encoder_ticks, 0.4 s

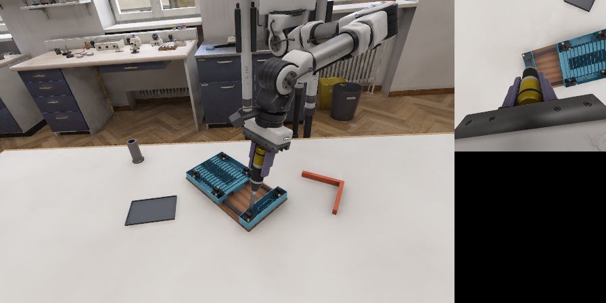R joints -38 105 97 96 76 68 -7, 794 -133 182, 13 -19 -97, -75 -66 3, 33. Torso joints 634. Base. Camera 1264 -155 573, -81 -9 -58, -5 100 -8
1616,3240,3152,3140,2914,2824,1963,33,634,0,0,2048

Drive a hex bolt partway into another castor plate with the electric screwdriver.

1648,3243,3159,3104,2900,2854,1970,24,634,0,0,2048
